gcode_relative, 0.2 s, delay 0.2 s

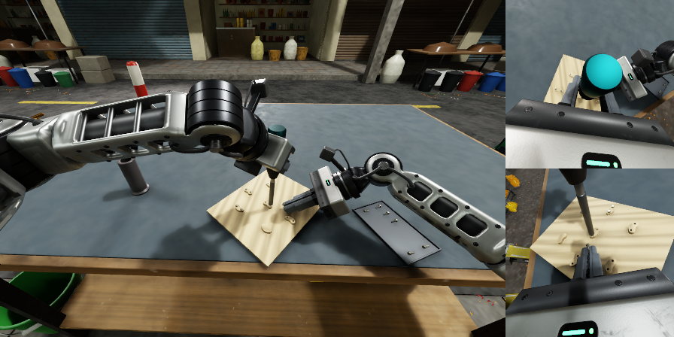R 443 -69 22, -1 82 -57, 100 1 0, 2. L 457 -28 145, 58 -41 -70, -57 -82 0, 35. Base. Camera 126 4 376, 80 4 -61, 5 -100 0

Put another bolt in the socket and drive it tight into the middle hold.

T1 G91 G1 X0.5 Y0.0 Z5.9 A0.3 B0.0 C0.0 S5.5
T2 G91 G1 X1.1 Y-7.4 Z27.7 A0.0 B0.0 C0.0 S0.0
